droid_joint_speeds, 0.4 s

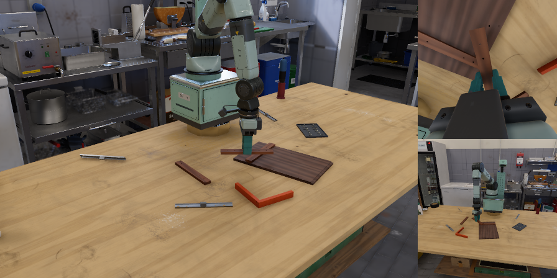R joints 24 47 8 124 -31 12 -38, 366 -141 69, 0 0 -100, 77 -64 0, 25. Camera 1220 -1065 647, -69 60 -40, 66 75 0

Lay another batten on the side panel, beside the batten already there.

[-0.21, 0.08, 0.22, -0.17, -0.34, 0.19, -0.43, 1.00]
